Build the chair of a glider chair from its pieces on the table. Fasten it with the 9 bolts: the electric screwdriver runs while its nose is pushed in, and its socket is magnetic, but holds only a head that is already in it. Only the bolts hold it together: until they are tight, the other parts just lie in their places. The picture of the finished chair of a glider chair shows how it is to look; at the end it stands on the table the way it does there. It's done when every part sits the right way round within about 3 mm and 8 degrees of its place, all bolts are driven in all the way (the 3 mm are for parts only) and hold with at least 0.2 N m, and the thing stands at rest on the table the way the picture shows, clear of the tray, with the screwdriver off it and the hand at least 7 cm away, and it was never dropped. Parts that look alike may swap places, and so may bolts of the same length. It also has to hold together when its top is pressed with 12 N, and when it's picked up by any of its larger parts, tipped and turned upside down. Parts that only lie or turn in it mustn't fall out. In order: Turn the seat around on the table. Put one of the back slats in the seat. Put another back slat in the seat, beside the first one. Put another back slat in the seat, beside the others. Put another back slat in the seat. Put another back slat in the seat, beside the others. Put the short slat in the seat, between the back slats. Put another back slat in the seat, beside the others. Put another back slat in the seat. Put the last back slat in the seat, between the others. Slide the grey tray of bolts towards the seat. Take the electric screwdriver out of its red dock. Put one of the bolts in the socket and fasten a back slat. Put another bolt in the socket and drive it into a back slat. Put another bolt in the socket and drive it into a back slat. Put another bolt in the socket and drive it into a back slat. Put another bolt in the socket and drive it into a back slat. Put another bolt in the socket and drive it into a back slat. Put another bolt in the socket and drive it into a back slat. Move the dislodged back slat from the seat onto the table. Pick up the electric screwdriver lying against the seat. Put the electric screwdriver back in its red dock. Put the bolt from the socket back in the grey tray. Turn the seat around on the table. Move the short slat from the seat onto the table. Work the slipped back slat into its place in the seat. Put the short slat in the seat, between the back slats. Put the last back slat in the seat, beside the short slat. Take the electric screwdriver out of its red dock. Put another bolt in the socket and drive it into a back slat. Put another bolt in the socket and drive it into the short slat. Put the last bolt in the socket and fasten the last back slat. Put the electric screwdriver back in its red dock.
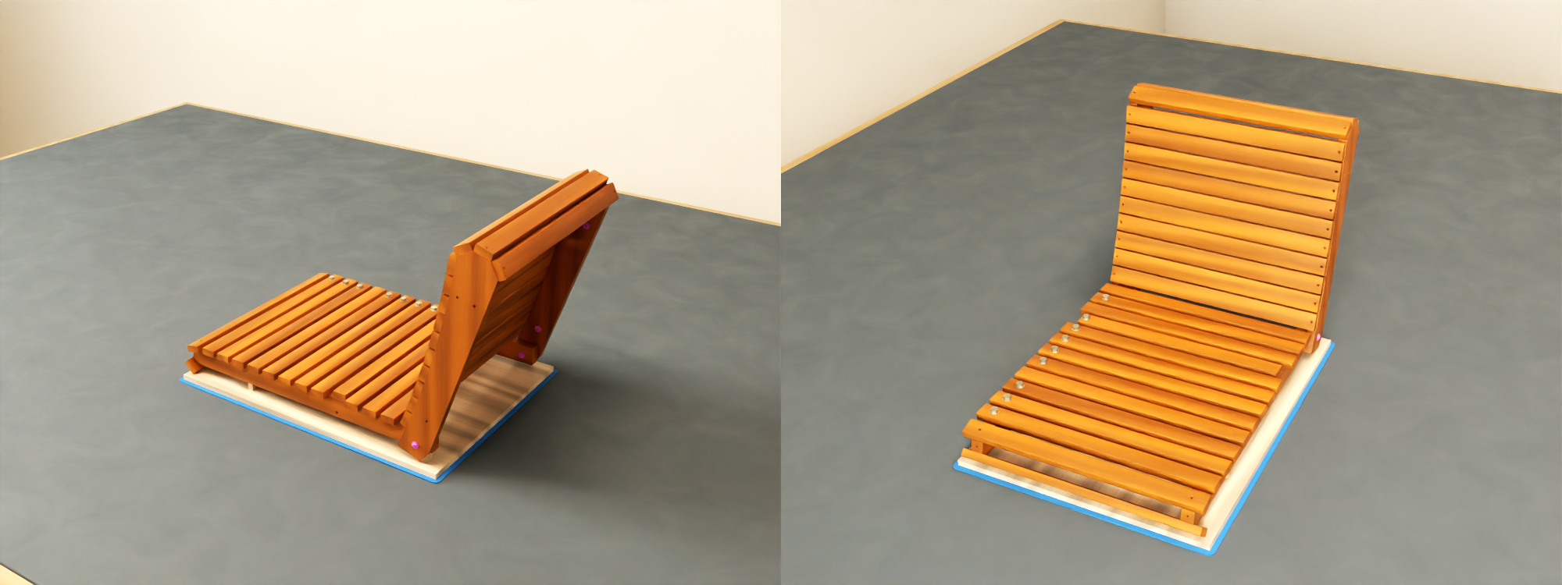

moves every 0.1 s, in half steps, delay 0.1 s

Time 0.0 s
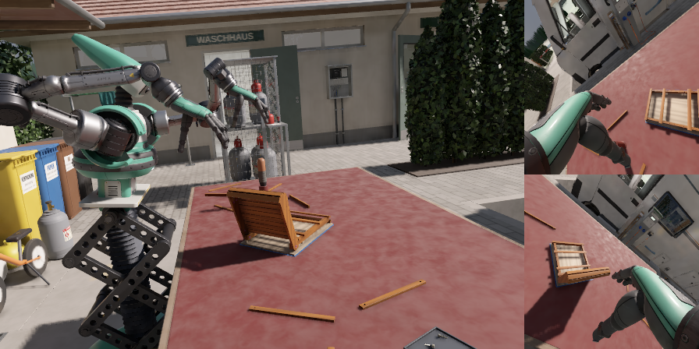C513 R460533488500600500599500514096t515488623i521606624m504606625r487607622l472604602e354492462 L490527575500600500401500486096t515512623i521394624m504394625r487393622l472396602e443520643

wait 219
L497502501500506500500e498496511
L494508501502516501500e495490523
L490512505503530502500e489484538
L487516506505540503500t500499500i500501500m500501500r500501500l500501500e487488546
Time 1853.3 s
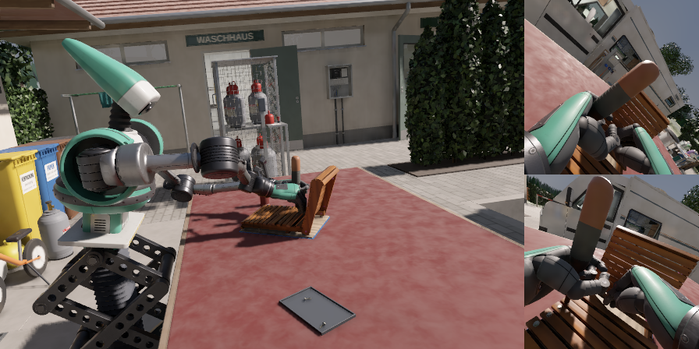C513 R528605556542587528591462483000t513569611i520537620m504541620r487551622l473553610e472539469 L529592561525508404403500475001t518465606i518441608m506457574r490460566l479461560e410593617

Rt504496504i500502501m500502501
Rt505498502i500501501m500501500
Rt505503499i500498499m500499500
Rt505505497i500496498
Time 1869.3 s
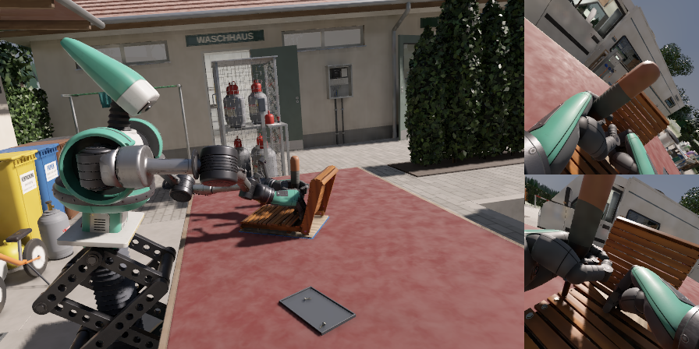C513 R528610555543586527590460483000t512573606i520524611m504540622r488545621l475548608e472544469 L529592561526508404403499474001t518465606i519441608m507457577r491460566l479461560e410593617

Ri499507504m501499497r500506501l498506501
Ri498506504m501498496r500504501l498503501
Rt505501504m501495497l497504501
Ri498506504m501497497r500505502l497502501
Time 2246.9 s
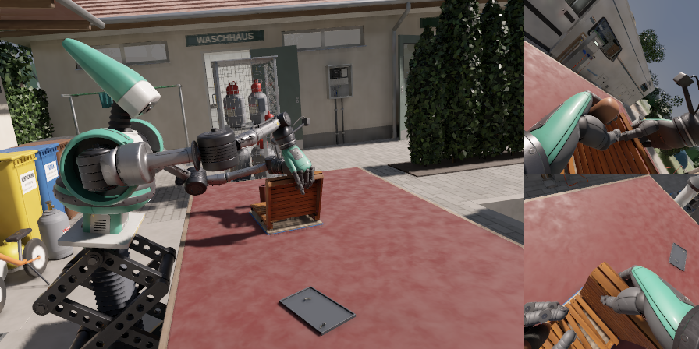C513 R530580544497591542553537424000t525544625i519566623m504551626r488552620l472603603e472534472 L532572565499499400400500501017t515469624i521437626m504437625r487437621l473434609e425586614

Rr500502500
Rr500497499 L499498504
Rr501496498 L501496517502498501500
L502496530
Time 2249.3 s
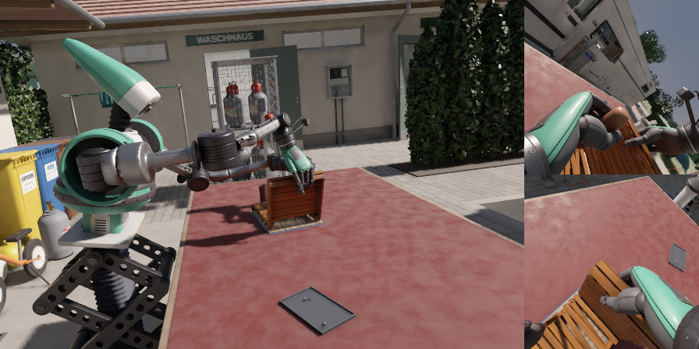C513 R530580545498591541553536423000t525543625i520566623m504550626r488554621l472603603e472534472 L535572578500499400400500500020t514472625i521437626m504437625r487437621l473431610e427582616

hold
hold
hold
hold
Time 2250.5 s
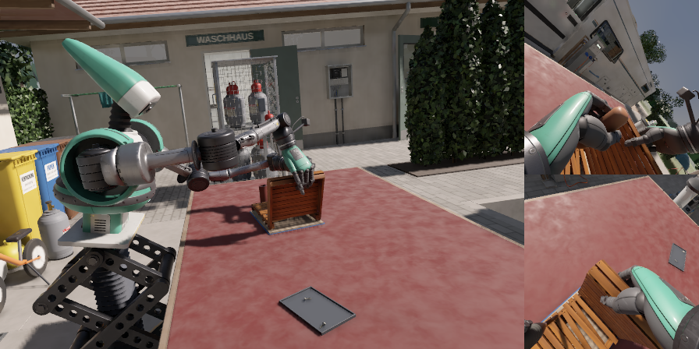C513 R530580545498591541553536423000t525544625i520566623m504550626r488554621l472603603e472534472 L535571578500499400400500500019t515472625i521437626m504437625r487437621l473432610e427582616

hold
hold
Ri500487497m501483492
hold
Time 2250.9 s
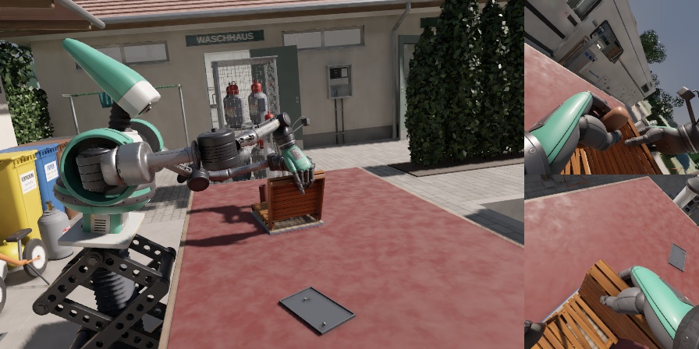C513 R530580545498591541553536423001t525544625i520568623m505551626r488554621l472603603e472534472 L535571578500499400400500500019t515472625i521437626m504437625r487437621l473432610e427582616

hold
Rt498544472m502485492
Rt498544472m502484491r500498499
Ri501490498m502484492
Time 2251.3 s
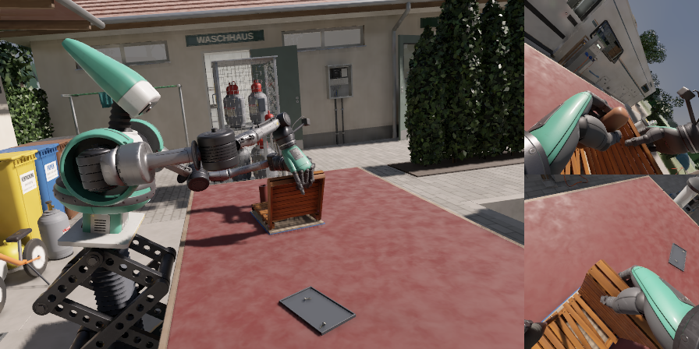C513 R530580544498591541553536423000t525544625i519566622m503550626r488555621l472603603e472534472 L535571578500499400400500500020t514472625i521437626m504437625r487437621l473431610e427582616

hold
hold
hold
hold
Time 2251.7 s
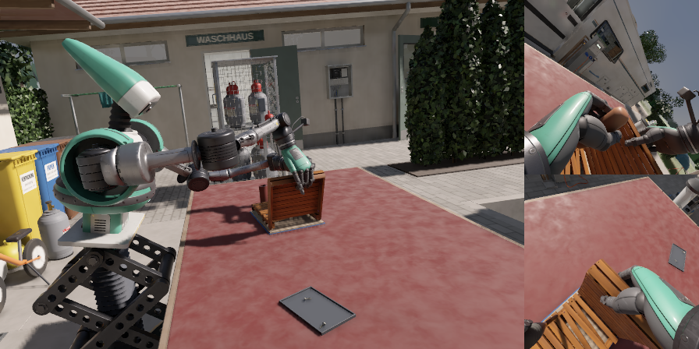C513 R530580545498591541553536423000t525544625i520566622m504551626r488553620l472603603e472534472 L535571578500499400400500500020t515472625i521437626m504437625r487437621l473431610e427582616

Rm501485492
Rm501484492
hold
Rm501483491
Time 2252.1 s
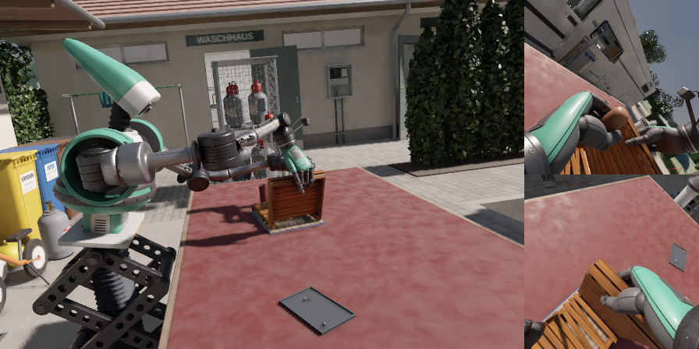C513 R530580545497591542553537424000t525544625i520566622m504551626r488553620l472603603e472534472 L535572578500499400400500500019t515472625i521437626m504437625r487437621l473432610e427582616

hold
Rt498544472m501485492
Rt498544472m501483492
Rt498545472
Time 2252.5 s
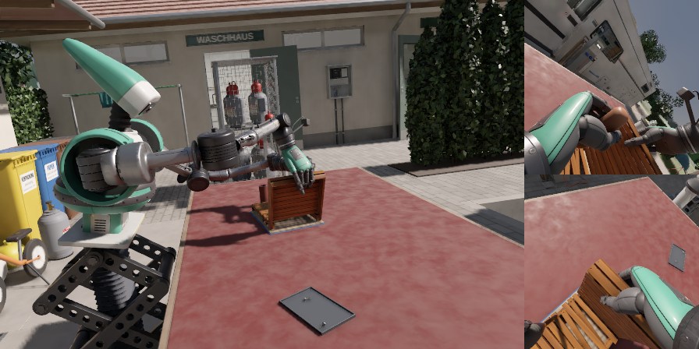C513 R530580545498591540553535423000t525544625i520566622m504550626r488553620l472603603e472534473 L535572578500499400400500500020t515472625i521437626m504437625r487437621l473431610e427582616

Rt498544472m501485492
Rt498545472m502484492
hold
hold
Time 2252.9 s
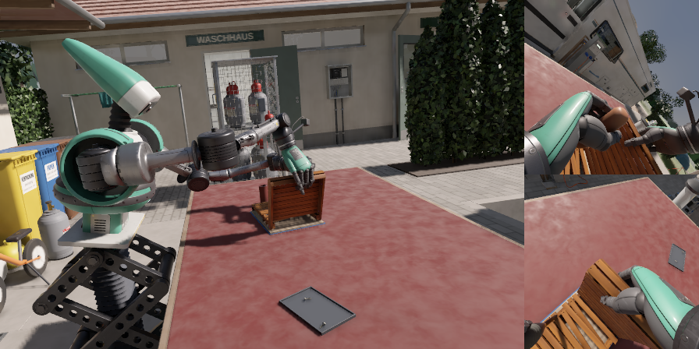C513 R530580545498591541553535423000t525544625i520566622m504550626r488553620l472603603e472534473 L535572578500499400400500500020t515472625i521437626m504437625r487437621l473431610e427582616

hold
hold
Rr501497499
Rm503485492
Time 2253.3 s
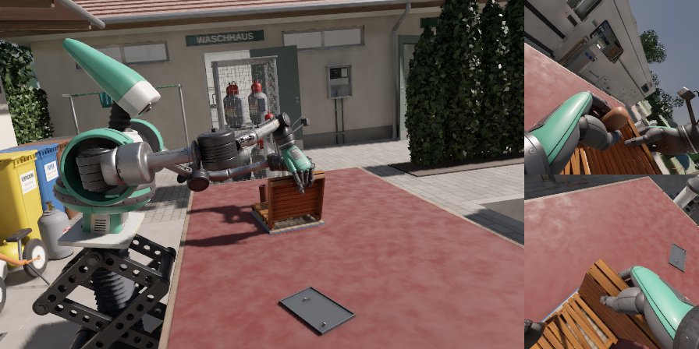C513 R530580545498591541553536423000t525543625i520566623m502549626r487556621l472603603e472534472 L535572578500499400400500500019t514472625i521437626m504437625r487437621l473431610e427582616

hold
hold
Ri500488497r500499500
Rr500501500
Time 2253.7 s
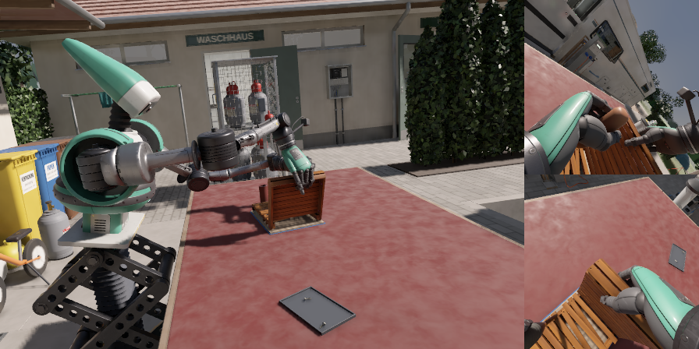C513 R530580545498591541553536423000t525544625i520566623m503550626r488553620l472603603e472534472 L535572578500499400400500500019t514472625i521437626m504437625r487437621l473431610e427582616

hold
Rr500502500
Rr500499500
Rr500498499
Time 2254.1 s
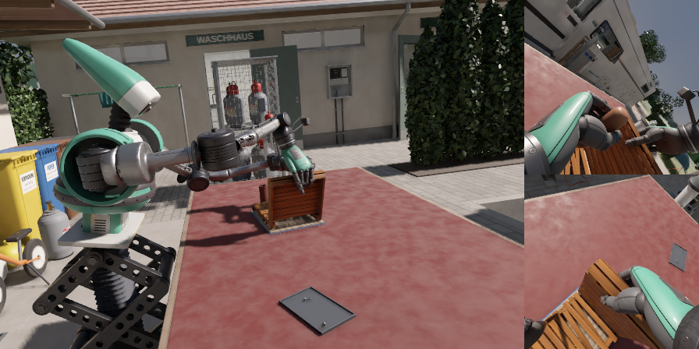C513 R530580545497591542553537424000t525545625i519566622m503551626r488554620l472603603e472534472 L535571578500499400400500500020t514472625i521437626m504437625r487437621l473431610e427582616

hold
Rt498544472m502486492r500499500
Rm502483492
Rm502484492
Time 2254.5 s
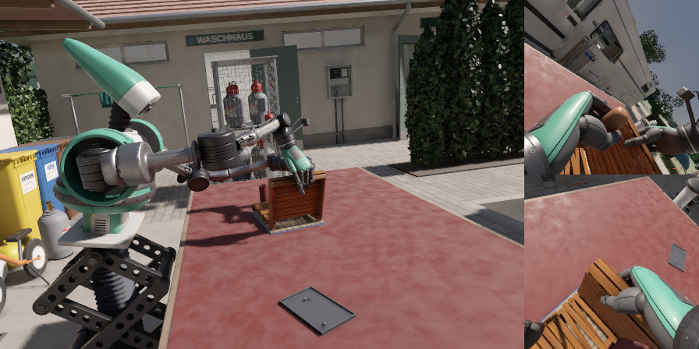C513 R530580545498591541553535423000t525544625i519566622m503550625r488552620l472603603e472534473 L535572578500499400400500500020t514472625i521437626m504437625r487437621l473431610e427582616

Rr500502501
Rr500503501
hold
Rr500501500
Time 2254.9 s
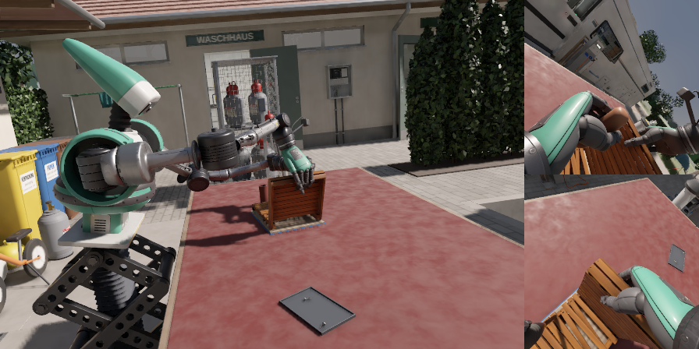C513 R530580545499592540553535423000t525544625i519565622m504550626r488554621l472603603e472534473 L535571578500499400400500500020t515472625i521437626m504437625r487437621l473431610e427582616

Ri501489498r500498499
Rr500497499
hold
Rm502485492r500499500
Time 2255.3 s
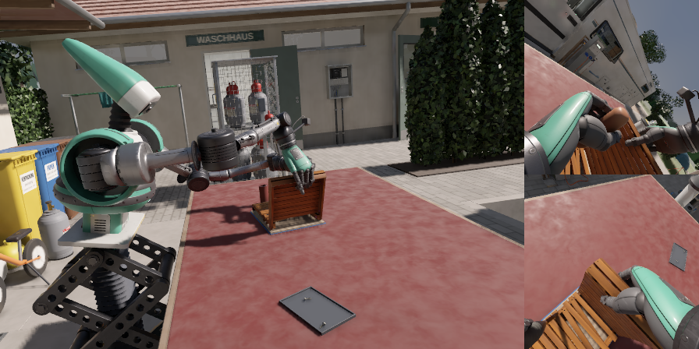C513 R530580544497591542553537424000t525544625i520566622m504551626r488553620l472603603e472534472 L535572578500499400400500500020t514472625i521437626m504437625r487437622l473431610e427582616

Rm502483492r500502501
hold
Rt498544472r500502501
hold
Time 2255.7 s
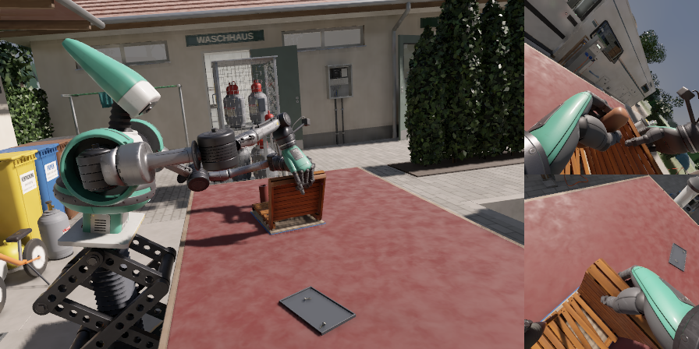C513 R530580544498591541553536423000t524544625i520566622m503550626r487555621l472603603e472534472 L535572578500499400400500500020t514472625i521437626m504437625r487437621l473431610e427582616

Rt498544472m503486492r501498499
Rt498544472m503484492
Rm503485492
Rt498545472r501495498
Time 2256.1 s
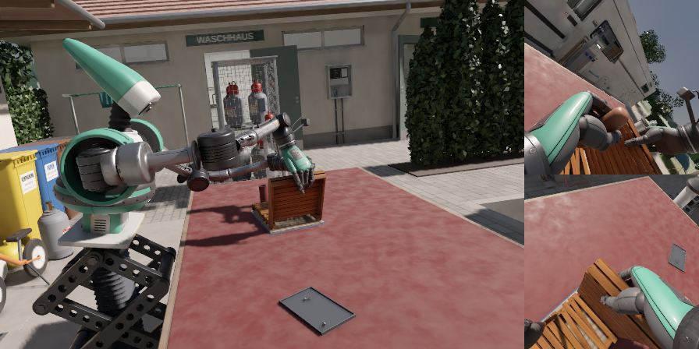C513 R530580545498591541553536423000t525543625i520566622m503550625r487557622l472603603e472534472 L535572578500499400400500500020t514472625i521437626m504437625r487437621l473431610e427582616

Rr501495498
hold
hold
hold
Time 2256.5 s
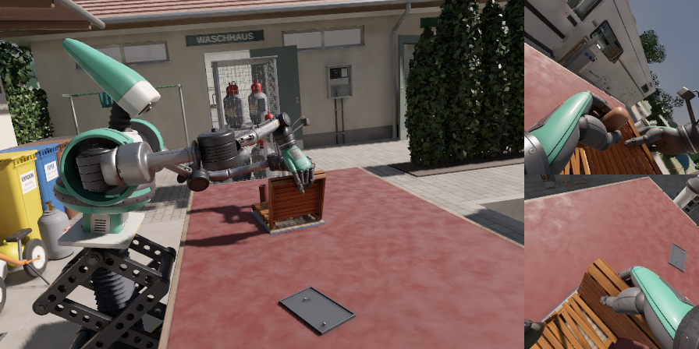C513 R530580545498591541553536423000t525543625i520566622m503550626r488555621l472603603e472534472 L535571578500499400400500500020t514472625i521437626m504437625r487437621l473431610e427582616

Rt498544472m502486493
Rt498544472m503484492
Rm502484492r500497499
Rr499500500
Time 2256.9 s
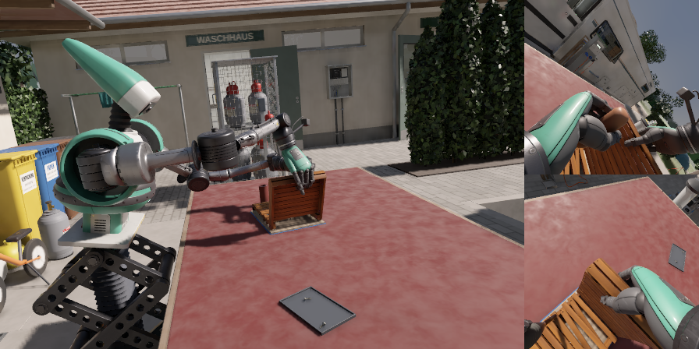C513 R530580545498591541553535423000t524544625i520566622m504550626r488552620l472603603e472534472 L535572578499499400400500501019t514472625i521437626m504437625r487437621l473431610e427582616

Rm502486492
Rm502484492r500502501 L499500494
R497502501 L500498486
L500498471
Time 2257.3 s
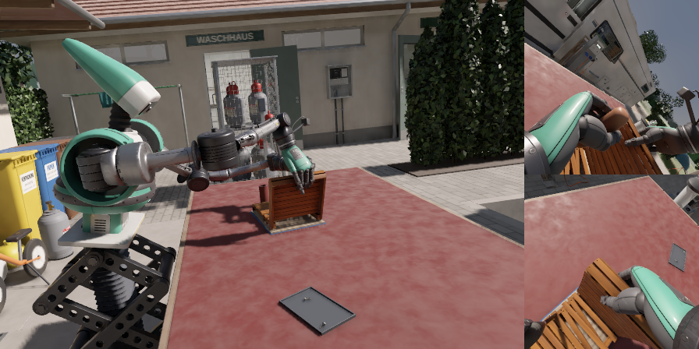C513 R530580545498591541553536423000t524544625i520566622m504551626r488553620l472603603e472534472 L535572578500499400400500500020t514472625i521437626m504437625r487437621l473431610e427582616

R499502502 L501498462
L500500460
R499502502r500499500 L503500466500500500500
L503500471
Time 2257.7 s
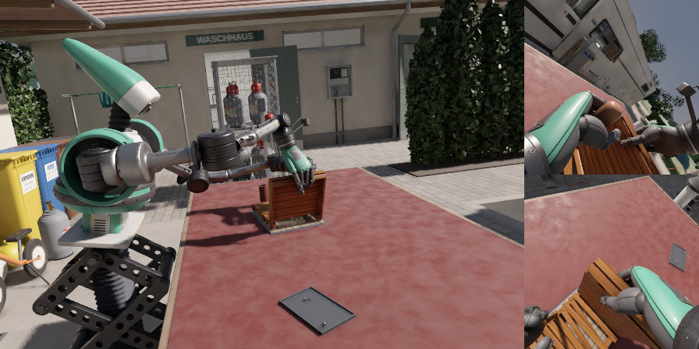C513 R530580545498591542553536424000t524544625i520566622m503551626r488554621l472603603e472534472 L535571571499499400400500501017t515469624i521437626m504437625r487437621l473435609e427584614

L502500475
Rm502486492r500502500 L501500479
Rm502484492 L502500482
L503500481
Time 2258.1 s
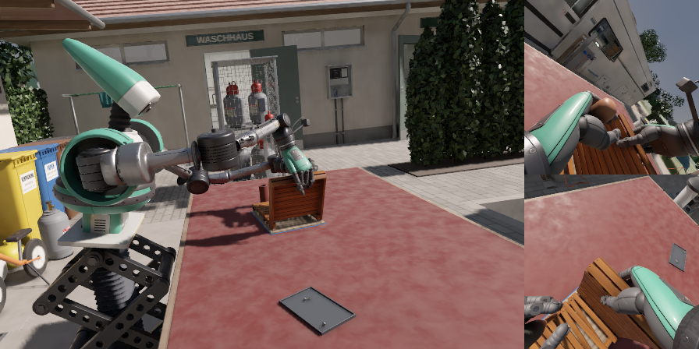C513 R530581545498591541553536423000t524544625i520567622m503550626r488554621l472603603e472534472 L535571566499500400400500501016t515469624i521437626m504437625r487437621l473435609e428584612

Rr500497499 L504500479
L504500476
Rm502482491 L502498475e503498499
Rr500501500 L500498474
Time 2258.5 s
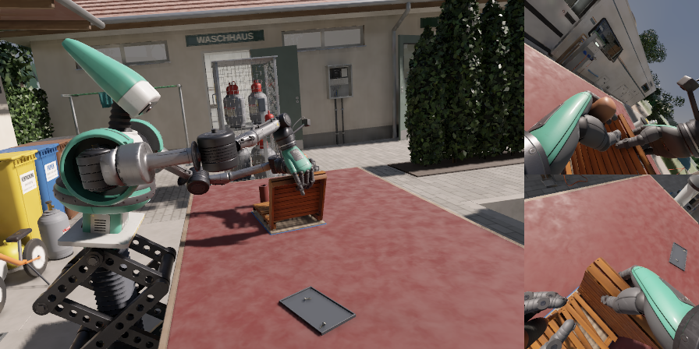C513 R530580544498591542553537423000t524545625i520567622m504552626r488553620l472603603e472534471 L536571563500500400400500500020t514473624i521437626m504437625r487437621l472435609e429585611

Rm502482491r500502501 L500498474
L499500476
Rr501497499 Lt502485500
Rm503484491
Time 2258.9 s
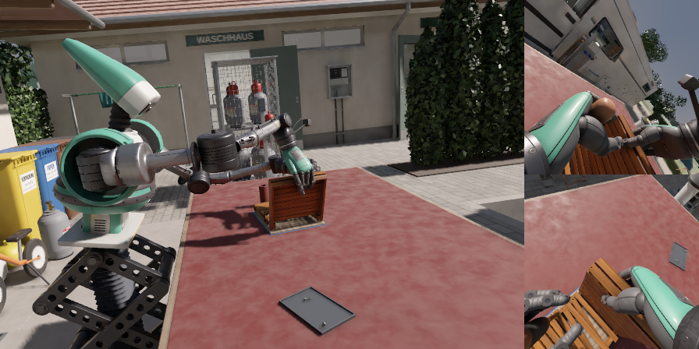C513 R530580543498591542552537423001t524545624i519569623m503552626r487556621l472603603e472535471 L537571561500501400400500500032t513484625i521437626m504437625r487437621l472435609e429584612

Rm503482491r500498499
hold
Rt499542473r501497499 Lt503479500
Rt499542473m503484492 Lt502482500
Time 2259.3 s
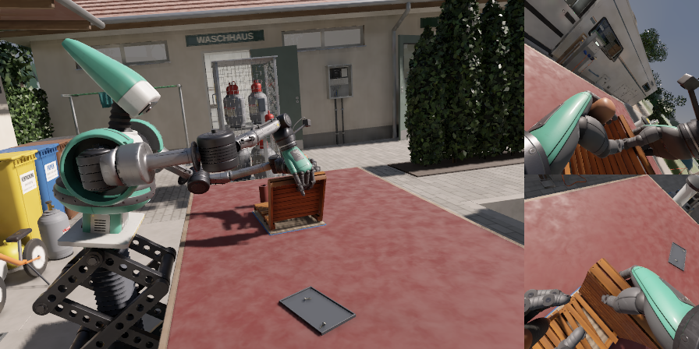C513 R530581543499591542552536423000t524545624i519570623m502552626r487555621l472603603e472534471 L537571561500501400400500500035t513487625i521437626m504437625r487437621l472435609e429584612

Rm503482491
Rt498542473m503482491 Lt503478500
Rr500499500 Lt503480500
Rt498541472m501485491r500501500 Lt503478500
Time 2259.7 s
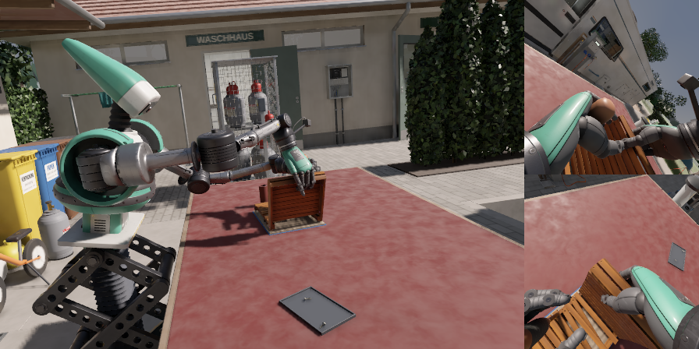C513 R530580543498591542552537423001t525546624i519570623m504553627r488553620l472603603e472534471 L537571561500501400400500500038t512491624i521437626m504437625r487437621l472435609e429584612

Rt498542473m502481491 Lt503478500
Rm501483491
Rm500480491r500499500
Rr500498499
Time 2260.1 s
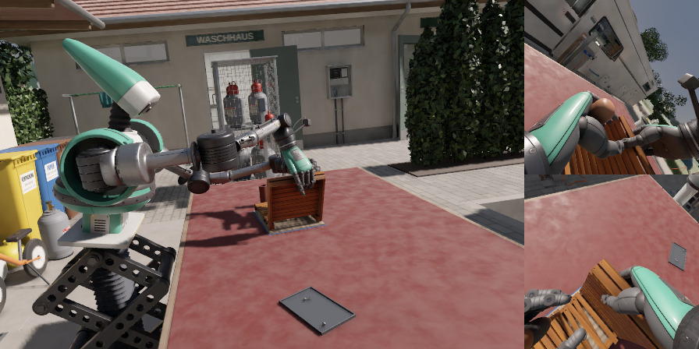C513 R530580543498590543552538423000t524546624i519570623m504553627r488554620l472603603e472534470 L537571561500501400400499500037t512489624i521437626m504437625r487437621l472435609e429584612

hold
Rr500500501 Lt503478500
R496502514r500499500
Rr500501500
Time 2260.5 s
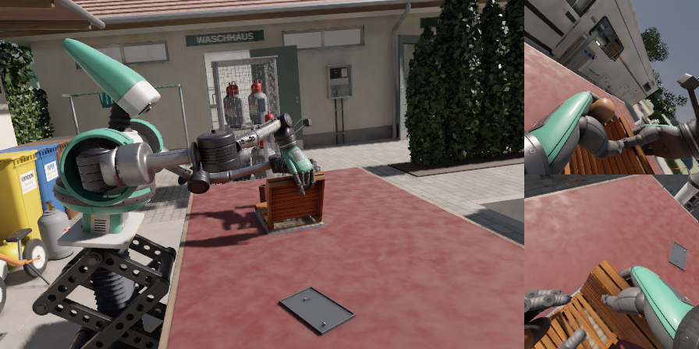C513 R530581543498591542552537423000t524546624i519569623m503552626r488552620l472603603e472535471 L537571561500501400400499500038t512490624i521437626m504437625r487437621l472435609e429584612

R500496500497500498500r500502500 L500500500500500500500
Rr500501501 Lt503479500
Rr501498499 Lt502480500
R499498504
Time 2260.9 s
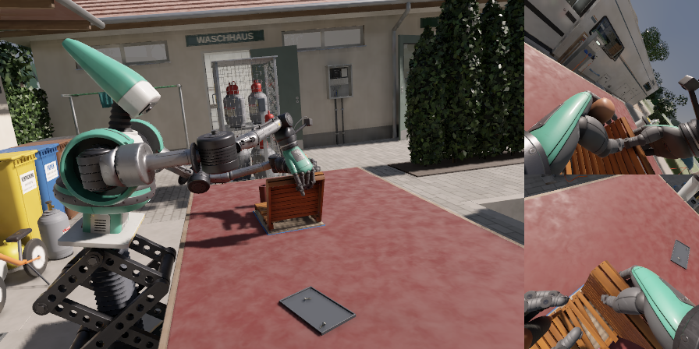C513 R530580543497589545551540424000t525546624i520568622m503552627r487555621l472603603e472535469 L537571561500502400400499500033t514485625i521437626m504437625r487437621l472435609e429584612

Rr500498499
Rr500497499
Rt497542473m502485491
Rm503482491
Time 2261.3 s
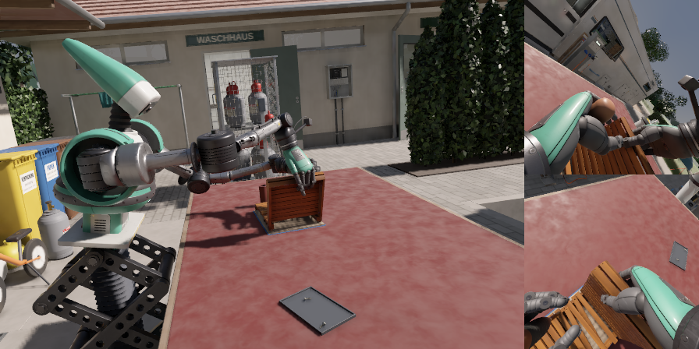C513 R531580542497590544552539424000t525546624i520567622m503551627r488553620l472603603e472535470 L537571561500501400400499500029t514481625i521437626m504437625r487437621l472435609e429584612

Rr500501501
hold
Rm502484491r500502501
R497498505m503483491r500501500
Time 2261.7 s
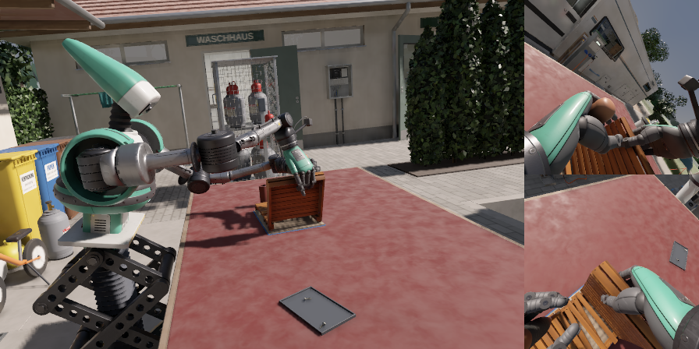C513 R531580542497590544552539424000t525546624i520568622m503551627r487554621l472603603e472535469 L537571561500501400400499500026t514479625i521437626m504437625r487437621l472435609e429584612

hold
Rm502481490r500499500
Rr500498499
hold
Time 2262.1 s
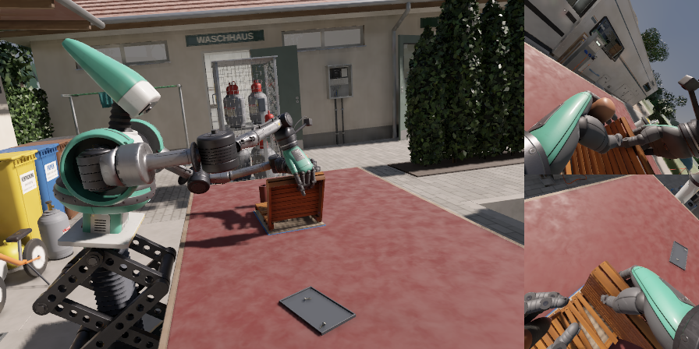C513 R531580542497590544552539424000t525546624i519568623m503552627r488555621l472603603e472535469 L537571561500501400400499500027t514480625i521437626m504437625r487437621l472435609e429584612

Rm503482491r500501500
Rr500501500 L498498496
Rr501500500
Rm503485492r501497499
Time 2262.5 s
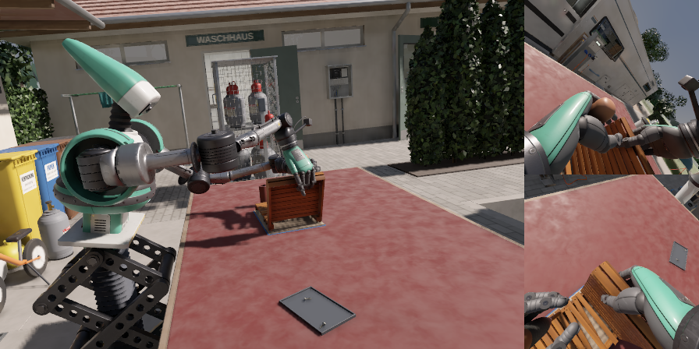C513 R531580542498590544552539424000t525546624i519569623m502551627r487554620l472603603e472535470 L537571561500501400400499500025t514478625i521437626m504437625r487437621l472435609e429584612

Rm503483491
Rm503485492
Rm503485491
Rm503482490r500499500
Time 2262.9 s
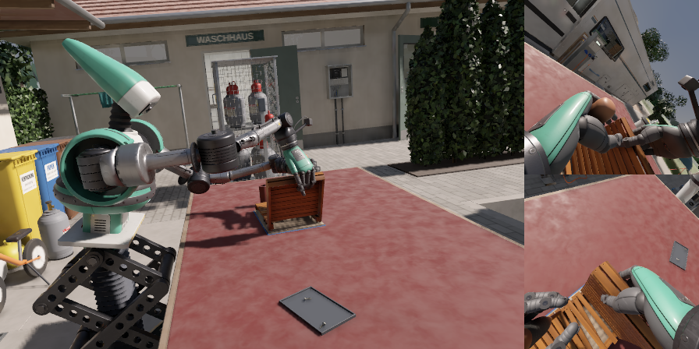C513 R531580542497590544552539424000t525546624i520568623m503552627r488553620l472603603e472535469 L537571561500501400400499500025t514477625i521437626m504437625r487437621l472435609e429584612

Rm503483491
hold
Rm503483491r501498499
Rt497543473m503483492r501498499
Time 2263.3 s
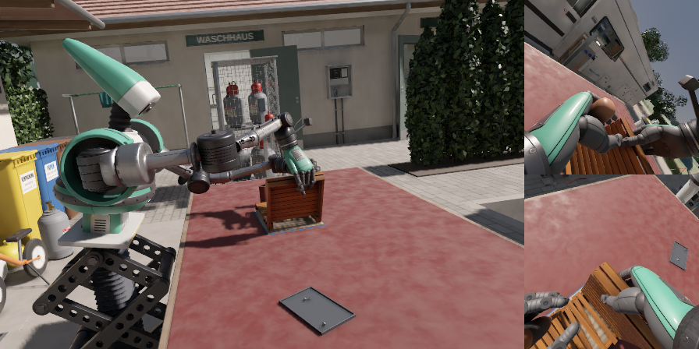C513 R531580543497590544552539424000t525545624i519569623m502551626r487555621l472603603e472535470 L537571561500501400400499500025t514478625i521437626m504437625r487437621l473435609e429584612

hold
Rm502482491r500498499
Rt497541473m502484491
Rt497542473m502481490
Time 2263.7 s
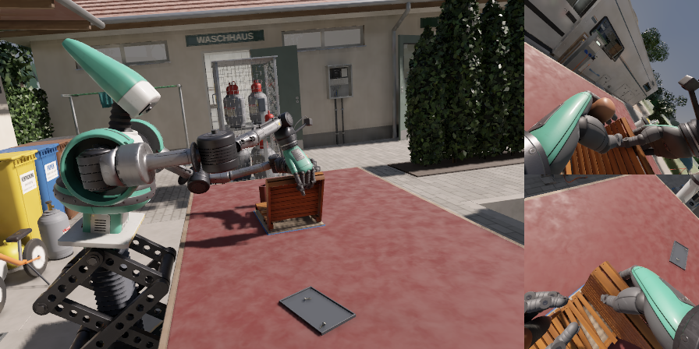C513 R531580542496589545551540424000t526546624i519568623m504552627r488553620l472603603e472535469 L537571561500501400400499500026t514478625i521437626m504437625r487437621l473435609e429584612

hold
Rm503483491r500501501
Rt497542473m503482491r501500500
hold
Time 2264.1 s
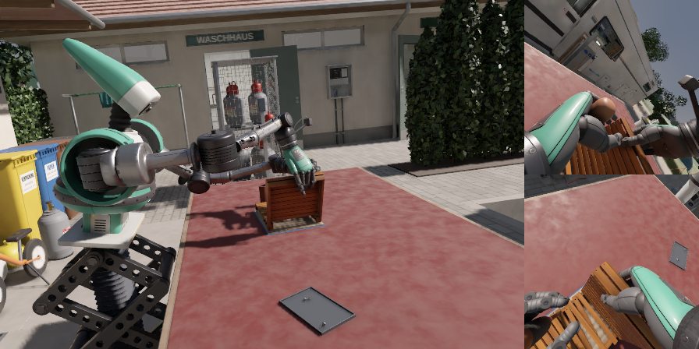C513 R531580543497590544552539424000t525546624i519568622m503552626r487553620l472603603e472535470 L537571561500501400400499500025t514477625i521437626m504437625r487437621l473435609e429584612

hold
Rr500499500
hold
Rr500498499
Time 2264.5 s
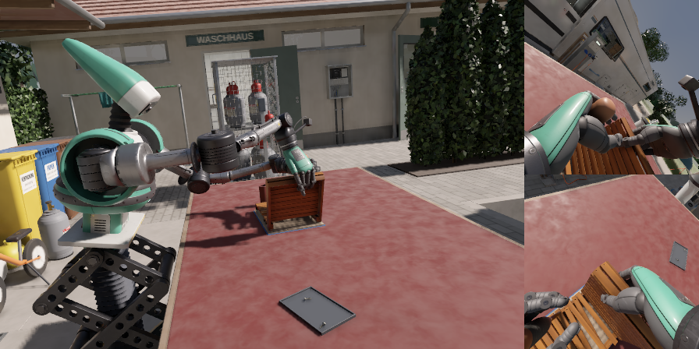C513 R531580542498590544552539424000t526546624i519568622m503552627r488554620l472603603e472535470 L537571561500501400400499500025t514477625i521437626m504437625r487437621l472435609e429584612

Rt497541473m502483491r500501500
Rm502484491
Rt497542473m502482490r500500501
Rr500498500
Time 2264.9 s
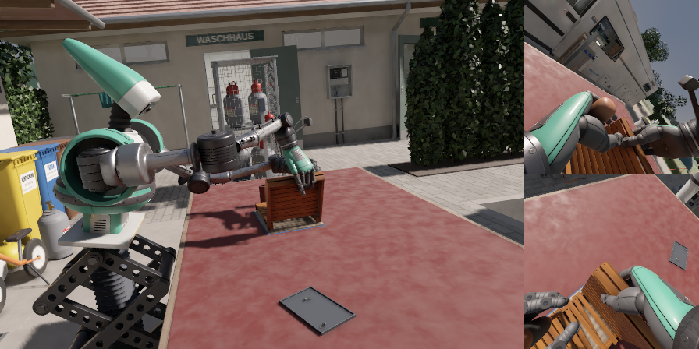C513 R531580543497590544552539424000t526546624i519568622m503552627r488553620l472603603e472535470 L537571561500501400400499500024t514476625i521437626m504437625r487437621l473435609e429584612

Rm502482491r500499500
Rr499503501
Rt497541473m502484491r499505501
Rt497542473m502482491r500503501
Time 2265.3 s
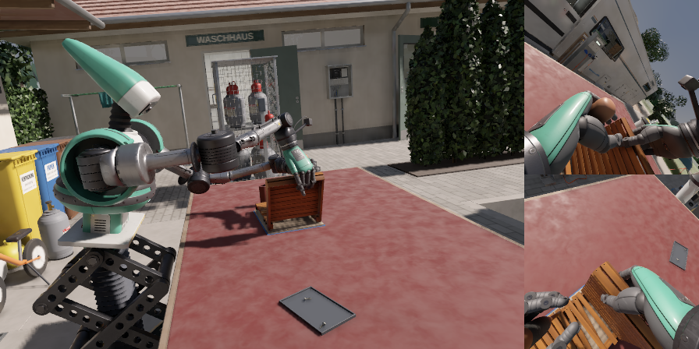C513 R531580542497590544552539424000t526546624i519568622m504552627r488553620l472603603e472535470 L537571561500501400400499500025t514477625i521437626m504437625r487437621l473435609e429584612

Rr500499499
Rr501495498
hold
hold
